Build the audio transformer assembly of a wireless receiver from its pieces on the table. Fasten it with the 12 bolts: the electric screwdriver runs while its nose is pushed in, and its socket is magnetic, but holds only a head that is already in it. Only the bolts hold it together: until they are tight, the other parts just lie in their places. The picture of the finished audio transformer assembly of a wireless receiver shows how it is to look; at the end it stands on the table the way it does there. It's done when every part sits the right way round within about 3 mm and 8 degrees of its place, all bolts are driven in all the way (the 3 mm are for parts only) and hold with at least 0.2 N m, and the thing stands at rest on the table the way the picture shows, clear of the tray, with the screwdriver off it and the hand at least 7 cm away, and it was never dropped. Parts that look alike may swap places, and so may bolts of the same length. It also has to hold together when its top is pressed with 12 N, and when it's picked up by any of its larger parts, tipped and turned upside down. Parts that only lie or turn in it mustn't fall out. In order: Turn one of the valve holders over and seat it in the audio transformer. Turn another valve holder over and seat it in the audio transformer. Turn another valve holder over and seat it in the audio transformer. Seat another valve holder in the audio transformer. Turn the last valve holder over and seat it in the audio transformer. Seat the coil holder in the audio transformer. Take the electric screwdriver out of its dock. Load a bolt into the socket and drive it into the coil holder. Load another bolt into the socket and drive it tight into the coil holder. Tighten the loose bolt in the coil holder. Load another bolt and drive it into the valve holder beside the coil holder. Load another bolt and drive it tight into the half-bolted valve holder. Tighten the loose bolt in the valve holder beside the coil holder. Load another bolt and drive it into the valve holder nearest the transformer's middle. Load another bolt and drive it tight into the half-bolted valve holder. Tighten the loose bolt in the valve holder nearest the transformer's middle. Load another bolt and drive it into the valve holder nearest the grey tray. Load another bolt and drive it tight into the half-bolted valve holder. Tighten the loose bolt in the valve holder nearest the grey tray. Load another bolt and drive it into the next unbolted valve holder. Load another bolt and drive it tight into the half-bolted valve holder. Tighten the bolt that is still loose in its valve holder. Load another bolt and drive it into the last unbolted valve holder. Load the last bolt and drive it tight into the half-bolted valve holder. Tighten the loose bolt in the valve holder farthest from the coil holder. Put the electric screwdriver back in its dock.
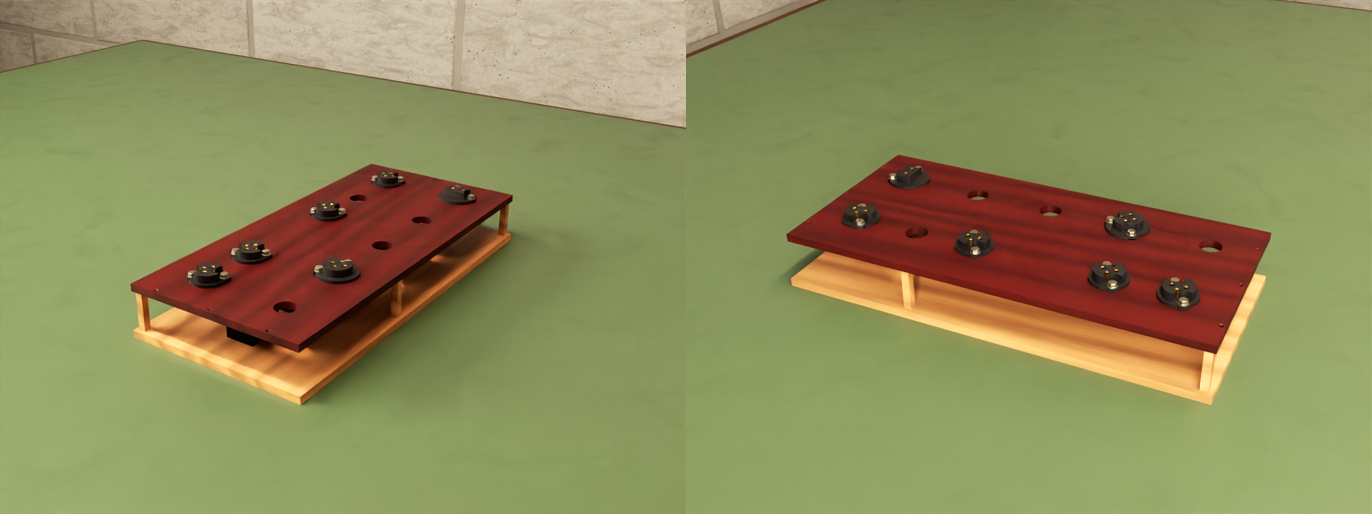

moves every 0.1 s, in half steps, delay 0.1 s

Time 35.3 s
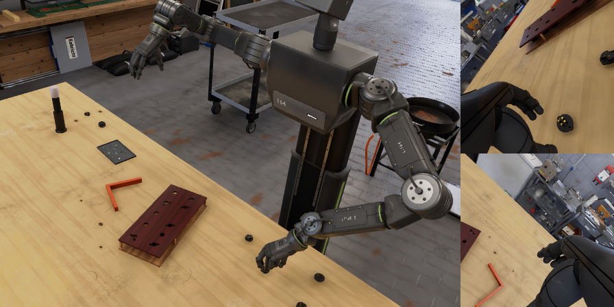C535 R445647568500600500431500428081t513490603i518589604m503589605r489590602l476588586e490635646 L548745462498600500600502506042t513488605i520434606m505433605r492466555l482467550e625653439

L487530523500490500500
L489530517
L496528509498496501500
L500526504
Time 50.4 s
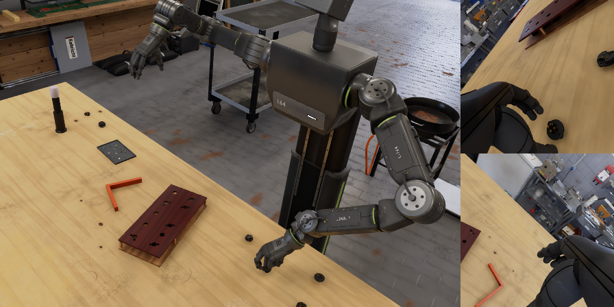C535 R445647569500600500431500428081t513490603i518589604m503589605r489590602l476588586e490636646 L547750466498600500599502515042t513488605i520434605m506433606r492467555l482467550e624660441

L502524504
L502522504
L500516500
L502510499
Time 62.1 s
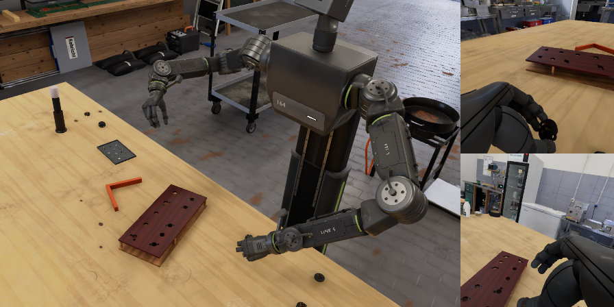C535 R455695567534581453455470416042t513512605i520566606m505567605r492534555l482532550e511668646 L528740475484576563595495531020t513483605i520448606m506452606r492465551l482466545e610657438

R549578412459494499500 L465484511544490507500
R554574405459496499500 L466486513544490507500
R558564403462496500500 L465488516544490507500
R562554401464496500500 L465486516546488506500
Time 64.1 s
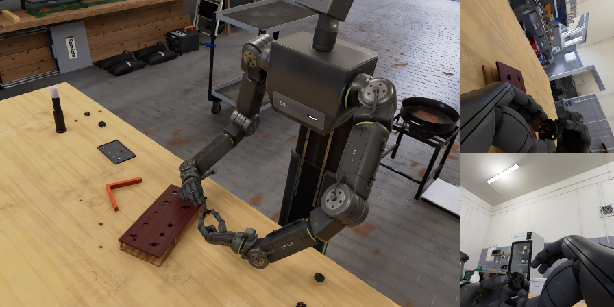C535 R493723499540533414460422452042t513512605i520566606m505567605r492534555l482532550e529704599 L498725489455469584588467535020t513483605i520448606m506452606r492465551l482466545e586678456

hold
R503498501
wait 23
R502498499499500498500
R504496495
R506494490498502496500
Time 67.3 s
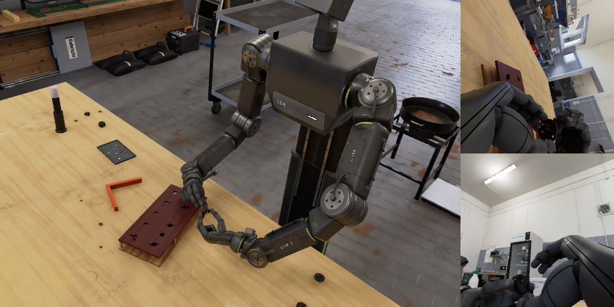C535 R494722496540531414458423453042t513512605i520566606m505567605r492534555l482532550e530705597 L497725490455467583588467535020t513483605i520448606m506452606r492465551l482466545e586678456

R511502486
R509502486
R508502489
hold
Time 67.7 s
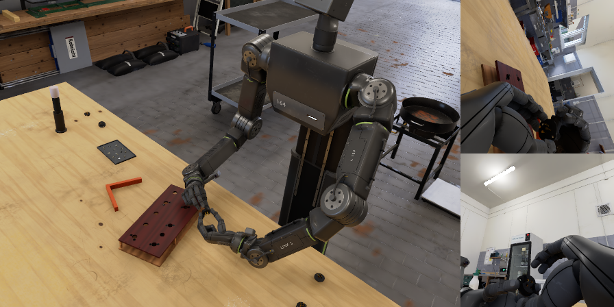C535 R496722494541529414457422454042t513512605i520566606m505567605r492534555l482532550e531705595 L497725490455467583588467535020t513483605i520448606m506452606r492465551l482466545e586678456

hold
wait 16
Rt500504500i500497500m500497500
Rt500506500i500495500m500495500
Rt500506500i500494500
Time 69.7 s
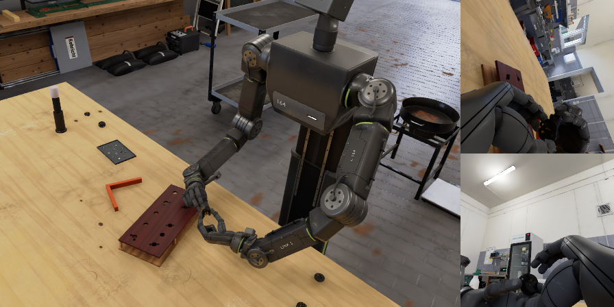C535 R496722493541530414457422453041t513512605i520566606m505566605r492534555l482532550e531705594 L497725490455467583588467535020t513483605i520448606m506452606r492465551l482466545e586678456

Rt500505500i500494500m500495500
Rt500504500i500494500m500495500
Rt500504500i500493500m500495500
Rt500504500i500493500m500495500
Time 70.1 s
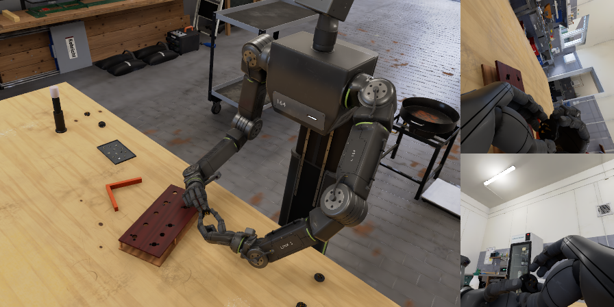C535 R496722493541530414457422453028t513519605i520558606m505560605r492534555l482532550e531705594 L497725490455467583588467535020t513483605i520448606m506452606r492465551l482466545e586678456

Rt500505500i500493500m500495500
Rt500505500m500495500
Rt499500500i500499499m500495500
Rm500495500
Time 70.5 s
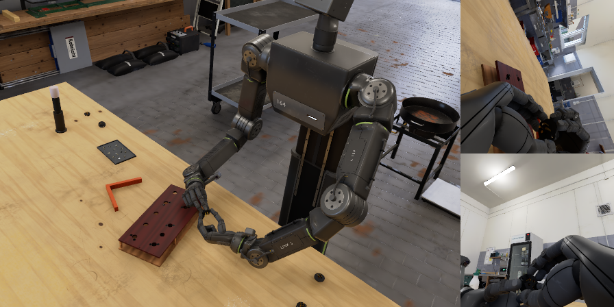C535 R496722493541530414457422453018t513522605i520553606m505554605r492534555l482532550e531705594 L497725490455467583588467535020t513482605i520448606m506452606r492465551l482466545e586678456

Rt500505499i500495499m500499500
Rt501508498i500494499m500499499r500500498l500501498 Lt502493499
hold
Rr500500498
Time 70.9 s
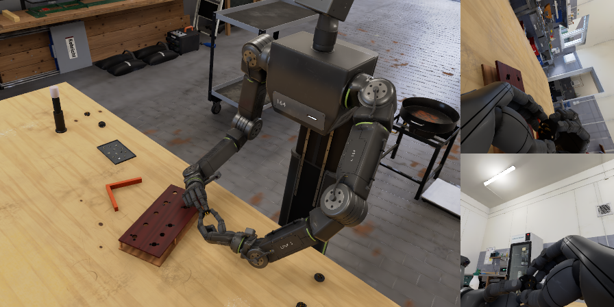C535 R496722493541530414457422453017t513522605i521551606m505553606r492534555l482533550e531705594 L497725490455467583588467535020t512483605i520448606m506452606r492465551l482466545e586678456

Rm500498499r500501498l500500498
hold
hold
Rr500500499
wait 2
Lt501495499i499504498
Rt501506499 Lt500498500i500501500m500501500
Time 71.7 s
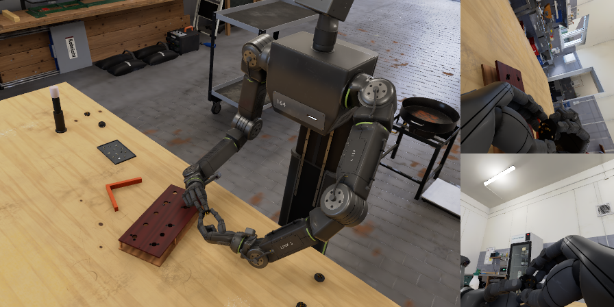C535 R496722493541530414457422453017t513523605i521551606m505553605r492534551l482533547e531705594 L497725490455467583588467535020t513483605i520448606m506452606r492465551l482466545e586678456

Lt500501500i500499500m500499500
Lt500501500i500499500m500498500
Lt500502500i500498500m500498500
Lt500502500i500497500m500497500
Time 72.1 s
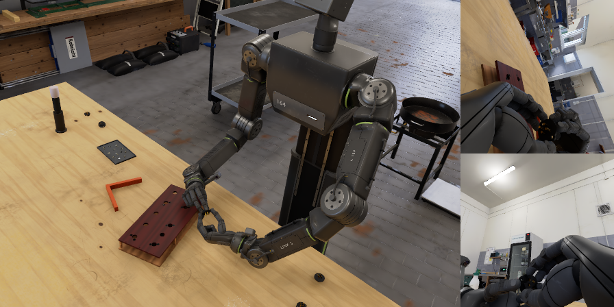C535 R496722493541530414457422453017t513523605i521551606m505553605r492534551l482533547e531705594 L497725490455467583588467535023t512484605i521447606m506451606r492465551l482466545e586678456

Lt501505500i500493500m500493500r500500501l500500501
Rm500497499 Lt501506500i500490500m500486500r500500502
Lt500502500l500500502
Lt500498499i499496499r500500502
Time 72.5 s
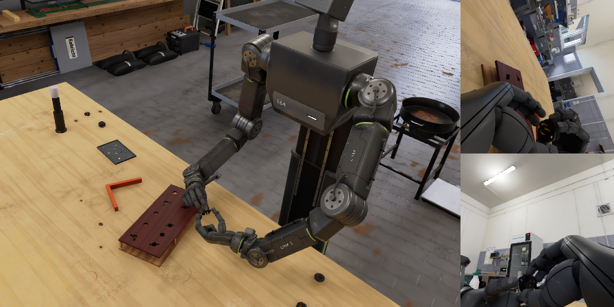C535 R496722493541530414457422453017t513523605i521551606m505553605r492534551l482533547e531705594 L497725490455467583588467535037t513489605i521438606m506441606r492465552l482466546e586678456

Lt500496499
Lt500497500r500500502l500500501
Lt500501500i500497500m500498499r500501502l500501503
Rt502506499 L504500498r500501502
L506502495m500498500
L508504489
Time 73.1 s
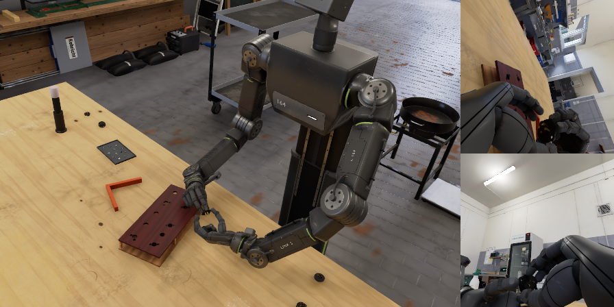C535 R496722493541530414457422453017t513522605i521551606m505553605r492534551l482533547e531705594 L497725490455467583588467535040t513487604i520434605m506435605r492466555l482467550e586678456

Rm500498499 L511506486
L512506480
L515508477
L515508477
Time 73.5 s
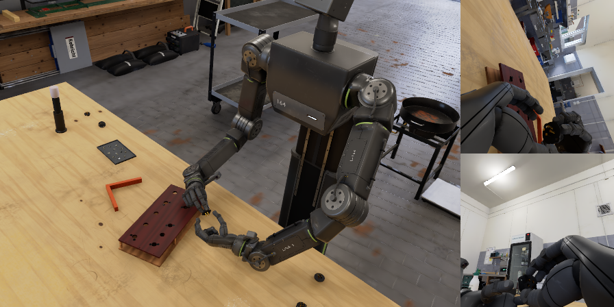C535 R496722493541530414457422453017t514522605i521551606m505552605r492534551l482533547e531705594 L499726487455467583588467535042t513488604i520433605m506433605r492466555l482467550e586678456

L514508479
L509506486
hold
Rt500507499
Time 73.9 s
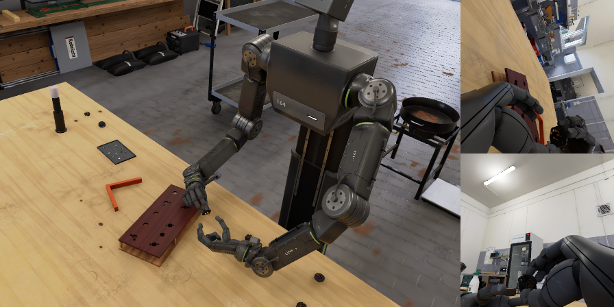C535 R496722493541530414457422453017t514522605i521551606m505552605r492534551l482533547e531705594 L500727484455467583588467535042t513488604i520433605m506433605r492466555l482467550e587678456

hold
hold
L503498501
Rt502506499
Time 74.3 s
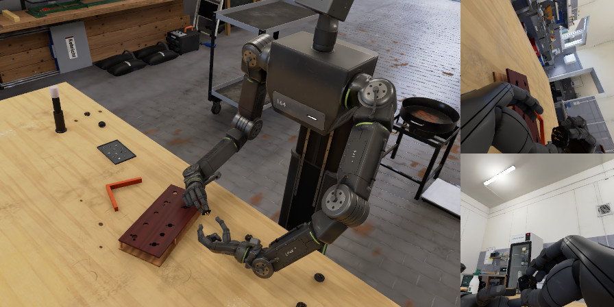C535 R496722493541530414457422453017t513523605i521551606m505553605r492534551l482533547e531705594 L501728483455467583588467535042t513488604i520433605m506433605r492466555l482467550e587678456

hold
hold
hold
hold
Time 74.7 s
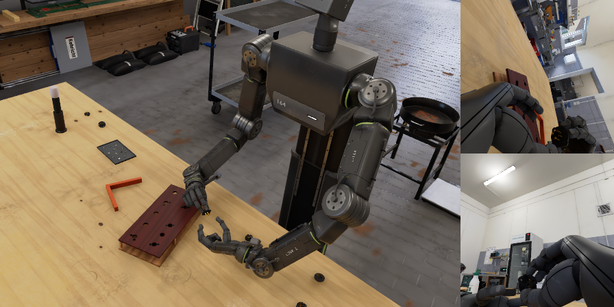C535 R496722493541530414457422453017t514522605i521551606m505553605r492534551l482533547e531705594 L501728483455467583588467535042t513488604i520433605m506433605r492466555l482467550e587678456

Rt501507498
hold
hold
hold
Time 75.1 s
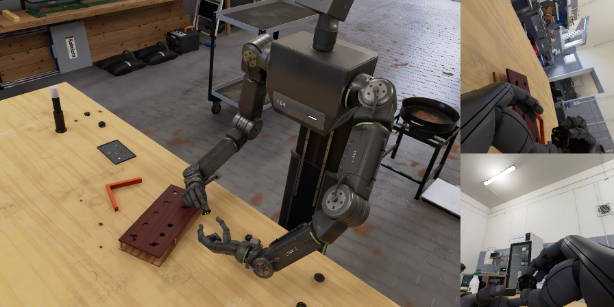C535 R496722493541530414457422453017t514523605i521551606m505553605r492534551l482533547e531705594 L501728483455467583588467535042t513488604i520433605m506433605r492466555l482467550e587678456

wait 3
L503498501499500498500
R500500500503500501500 L506498499496500497500
R496500500506500504500t500506499 L513498495491498496500
R492502502511498508500 L523498488484498495500
R488502504516498510500 L533498481478496491500
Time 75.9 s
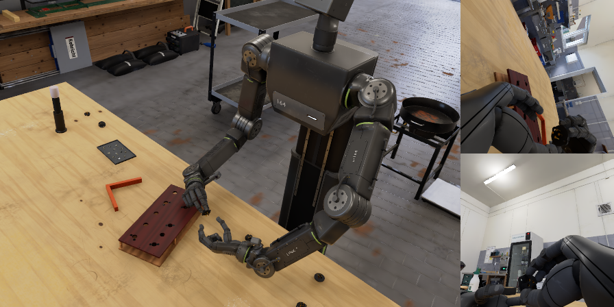C535 R496722493541530414458423453017t514523605i521551606m505553605r492534551l482533547e531705595 L501728483454469583587466535042t513488604i520433605m506433605r492466555l482467550e588677455

R484502504520496512500t501506499e457492526 L543500474469496489500
R482504505523494515500 L550502470464496487500
R480506506524494517500 L552504466460496484500
R479506506527494518500 L552504466459496485500
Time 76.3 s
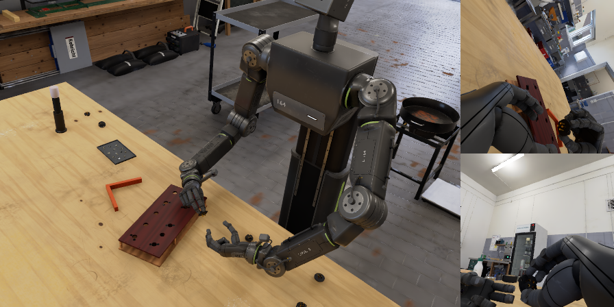C535 R494723493540541418463425445016t513523605i521551606m505552605r492534551l482533547e524704599 L507728479451483585584467542042t513488604i520433605m506433605r492466555l482467550e596672448

R478506505527494518500 L553500464458498483500
R477504503528494519500t502506499 L553498464459500485500
R479506504528494519500 L555496463459500485500
R480504506528494519500 L556496465459502485500
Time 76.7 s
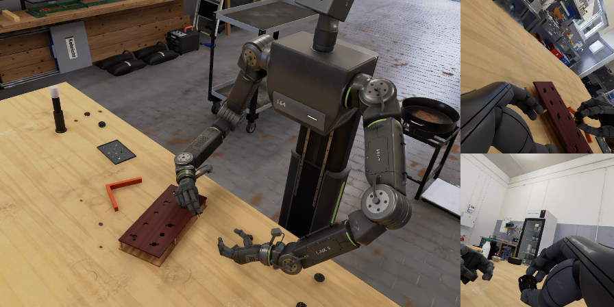C535 R489725494538559428474433431016t513523605i521551606m505552605r492534551l482533547e515701603 L516730472449512585580471553042t513488604i520433605m506433605r492466555l482467550e607665443

R480504506527494518500 L557494466456502484500
R479504504527494518500 L556492465456504484500
R479508504527494518500e428462505 L554494465458504483500
R479508504527494518500 L551494465459504485500
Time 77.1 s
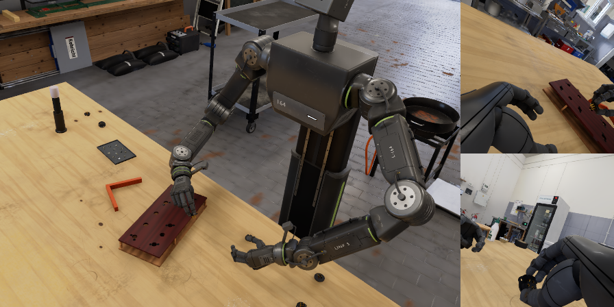C535 R486726495533572439482441421016t514523605i521551606m505552605r492534551l482533547e503696606 L525730467451534580578477558042t513488604i520433605m506433605r492466555l482467550e618659440

R479508504527494518500 L548492466459506485500
R478506505528494519500m500499500 L548492466458506483500
R477504503528494519500 L551488465460508483500
R477504503528494519500 L554490465460508483500
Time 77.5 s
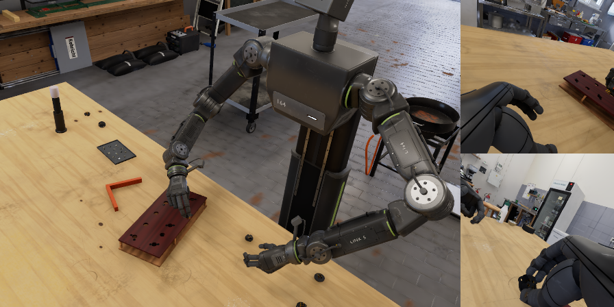C535 R482729496526585454492455411016t514523605i521551606m505552605r492534551l482533547e493690606 L534730459458560568578486561042t513488604i520433605m506433605r492466555l482467550e628653440

R476506501527494518500m500499499 L552488466460508483500
R477508503527494518500 L550490470460508483500
R479510502527494518500 L548488471460508483500
R479508504528494519500t500506499 L549486473460508483500
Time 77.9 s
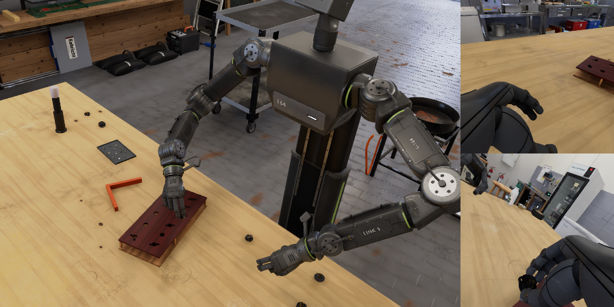C535 R478730496519593468498467406016t514523605i521551606m505552605r492534551l482533547e487687603 L543729453466576555579491560042t513488604i520433605m506433605r492466555l482467550e636648440

R479508504528496519500 L551482472460508480500
R479508504527496518500 L552482471460508480500
R481510503526496516500 L555480472460508478500
R483512502523494515500 L553482473462508479500
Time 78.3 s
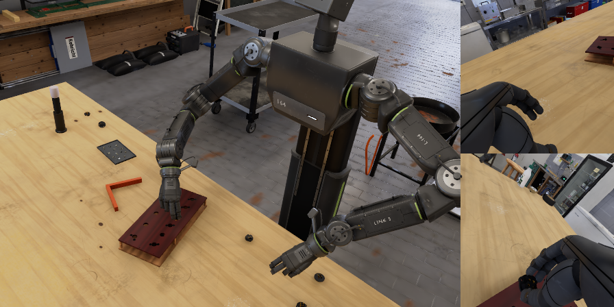C535 R474732497509599485504485401016t513523605i521551606m505552605r492534551l482533547e484685598 L552727447479592534582497558042t513488604i520433605m506433605r492466555l482467550e642644442

R487514500520496512500 L552482474462508479500
R493514499514496509500 L548484475465508480500
R496514500508498507500 L543484478469506482500
R498514501 L534486483474506484500
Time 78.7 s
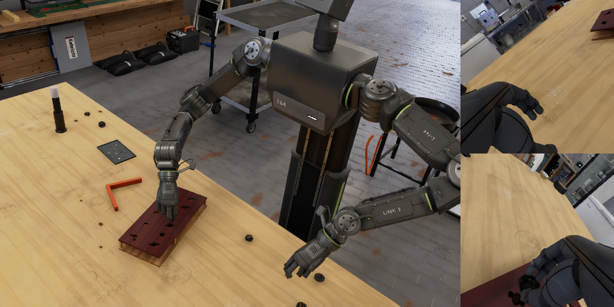C535 R471735497502600497507497400016t513523605i521551606m505552605r492534551l482533547e482685594 L561724442490598516584499555042t513488604i520433605m506433605r492466555l482467550e648640444

R499510503 L525490487481504489500
R499506503t502506498 L516494492487502493500
hold
L504498500496500497500
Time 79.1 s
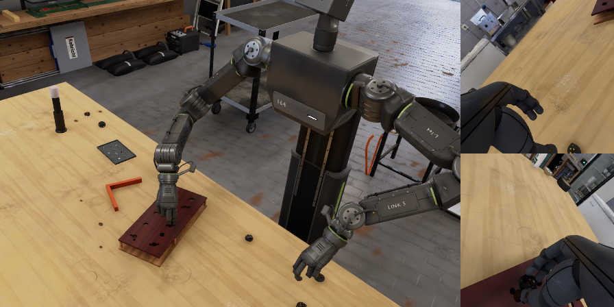C535 R470737497500600499508499400016t513523605i521551606m505552605r492534551l482533547e482685593 L566722438499600502585500552042t513488604i520433605m506433605r492466555l482467550e651639446

Rt501506499
Rm500499500
hold
hold
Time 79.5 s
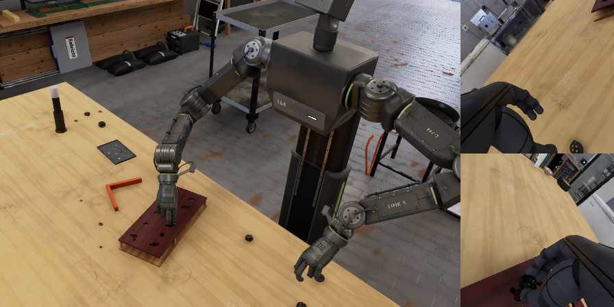C535 R470737497500600499508499400016t514523605i521551606m505552605r492534551l482533547e482685593 L567722437500600500585500552042t513488604i520433605m506433605r492466555l482467550e651639446

L499500503
R501500502
hold
hold
hold
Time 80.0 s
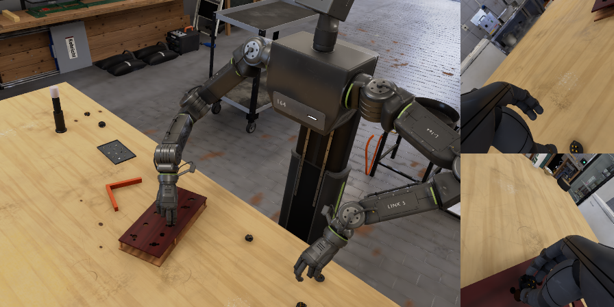C535 R470737497500600499508499400016t514523605i521551606m505552605r492534551l482533547e483685593 L567722437500600500585500552042t513488604i520433605m506433605r492466555l482467550e651639446

hold
hold
Rt500506499
hold
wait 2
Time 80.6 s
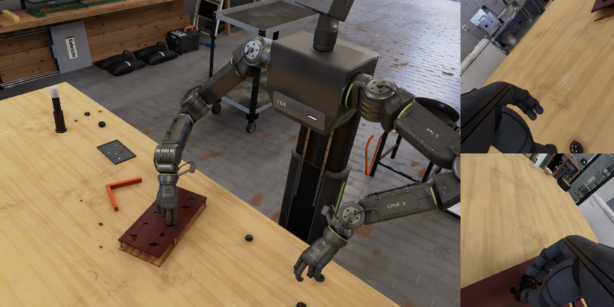C535 R470737497500600499508499400016t513523605i521551606m505552605r492534551l482533547e483685593 L567722437500600500585500552042t513488604i520433605m506433605r492466555l482467550e651639446

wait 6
Rt502506499
hold
hold
R500502504
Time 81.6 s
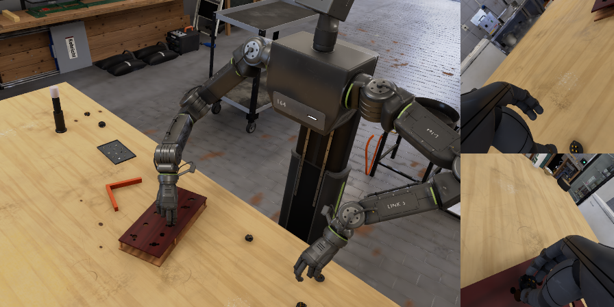C535 R470737497500600499508499400016t513523605i521551606m505552605r492534551l482533547e483685593 L567722437500600500585500552042t513488604i520433605m506433605r492466555l482467550e651639446

R498508505
R496514506497502499500
R495518507496502500500
R495518507496502500500
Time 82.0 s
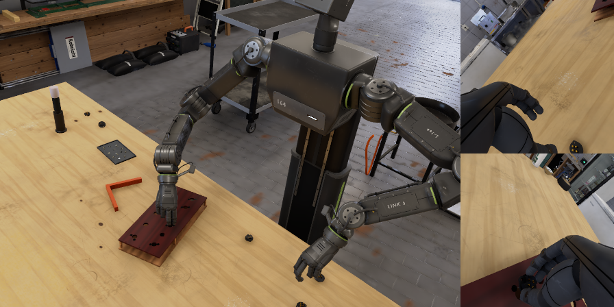C535 R470739498500600499508499400016t514523605i521551606m505552605r492534551l482533547e483686593 L567722437500600500585500552042t513488604i520433605m506433605r492466555l482467550e651639446

R495516507
R497512504497500499500t500506499
R499510503
R501508502
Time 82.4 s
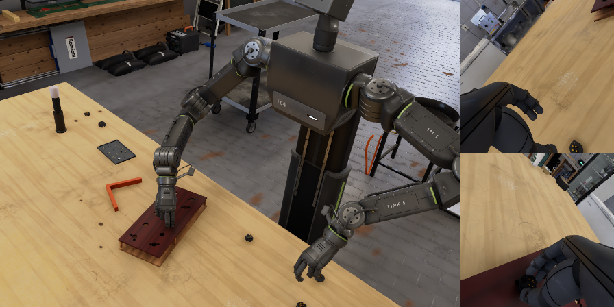C535 R469742499500600497507497400016t514523605i521551606m505552605r492534551l482533547e484686594 L567722437500600500585500552042t513488604i520433605m506433605r492466555l482467550e651639446

R501506502t501506498
hold
hold
R501500502
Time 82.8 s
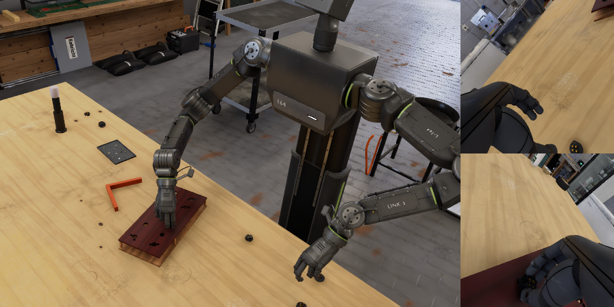C535 R469743499500600497507497400016t513523605i521551606m505552605r492534551l482533547e484686594 L567722437500600500585500552042t513488604i520433605m506433605r492466555l482467550e651639446

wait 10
R499500503
R499502503
hold
R501502502
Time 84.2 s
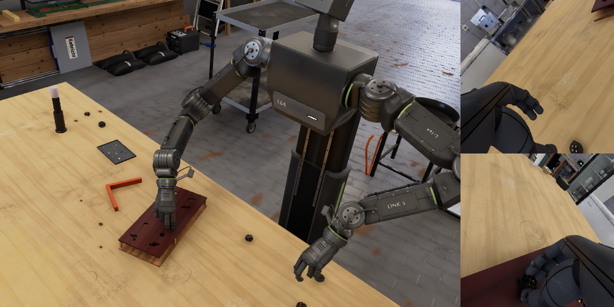C535 R469743499500600497507497400016t513523605i521551606m505552605r492534551l482533547e484686594 L567722437500600500585500552042t513488604i520433605m506433605r492466555l482467550e651639446

Rt501504499i499497499
Rt500501500i500499500m500499500
Rt500499500i500501500m500501500
Rt500499500i500502500m500502500
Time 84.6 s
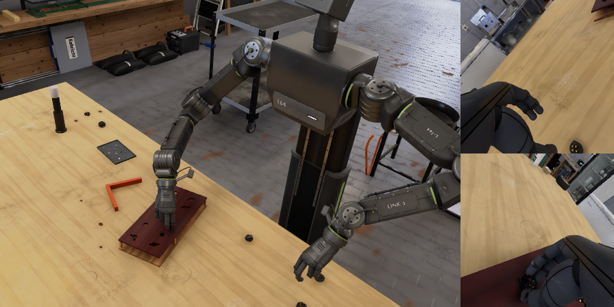C535 R469744499500600497507497400016t513523605i521551606m505552605r492534551l482533547e484687593 L567722437500600500585500552042t513488604i520433605m506433605r492466555l482467550e651639446

Rt500498500i500502500m500503500
Rt500497500i500503500m500503500
Rt500494500i500509500m500506500r500500501l500500501
Rt500497500i499508499r500500502
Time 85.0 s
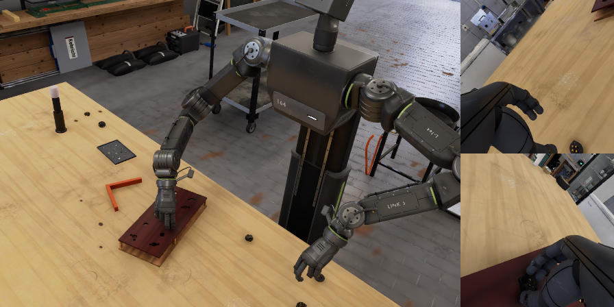C535 R469744499500600497507497400021t513520605i521554606m505555605r492534551l482533547e484687593 L567722437500600500585500552042t513488604i520433605m506433605r492466555l482467550e651639446

Rt500499500i499505499m500504500
Rr500500502l500500501
R501496502r500500502l501500501
R502492504l501500501
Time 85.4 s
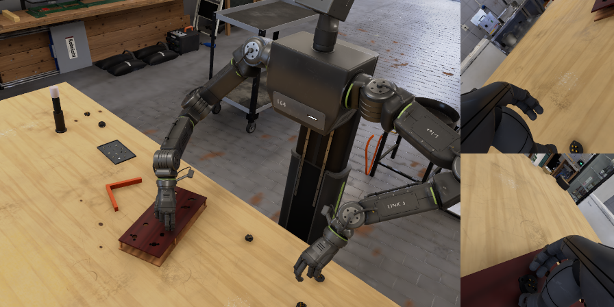C535 R469744499500600497507497400030t513517605i520561605m505560605r492534553l482533548e484687593 L567722437500600500585500552042t513488604i520433605m506433605r492466555l482467550e651639446

R500486504l501500501
R500482504l500500501
R496478506t500496500i500504500m500505500
R489472510t500494500i500506500m500506500
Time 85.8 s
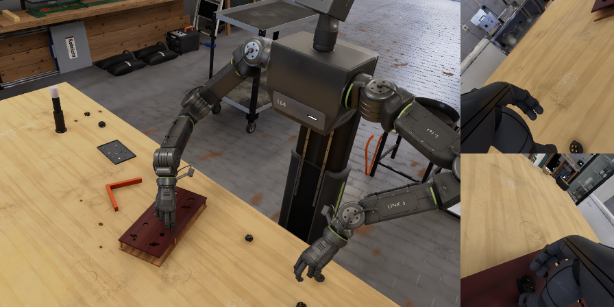C535 R469742499500600497507497400030t513518605i520561605m505560605r492534555l482533549e484686594 L567722437500600500585500552042t513488604i520433605m506433605r492466555l482467550e651639446

R485466514
R485466514
R487472514
R493482508
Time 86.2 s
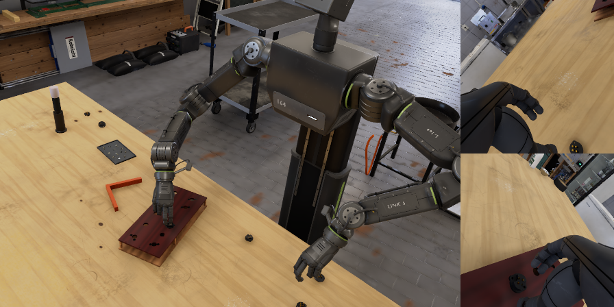C535 R467737501500600497507497400041t513512605i520566605m506566605r492534555l482533550e482684596 L567722437500600500585500552042t513488604i520433605m506433605r492466555l482467550e651639446

hold
R499496503
hold
hold
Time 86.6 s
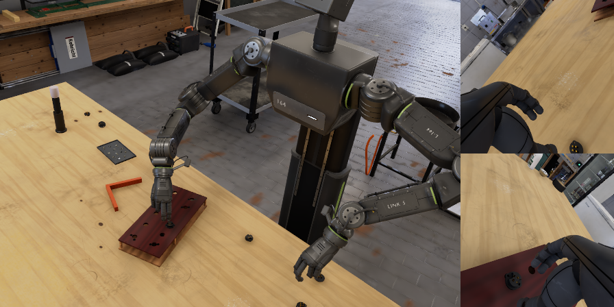C535 R466735501500600497507497400042t513512605i520567605m506566605r492534555l482533550e481683597 L567722437500600500585500552042t513488604i520433605m506433605r492466555l482467550e651639446

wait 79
L501500502500502500500
L503502501502504499500
L506508499504508495500
L506518499507516492500
L506526499510524488500
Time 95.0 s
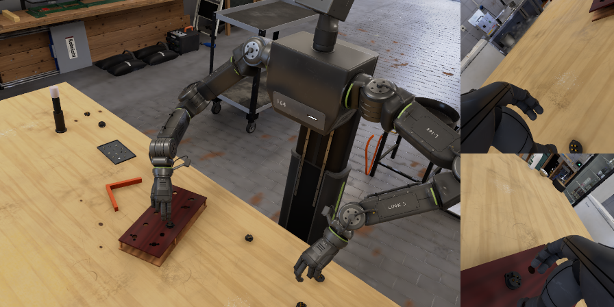C535 R466735501500600497507497400042t513512605i520567605m506566605r492534555l482533550e481683597 L567723437501600501586499550042t513488604i520433605m506433605r492466555l482467550e651639446

L506532499511530487500
L511538499512532489500
L509540495512534494500
L508544494511536499500
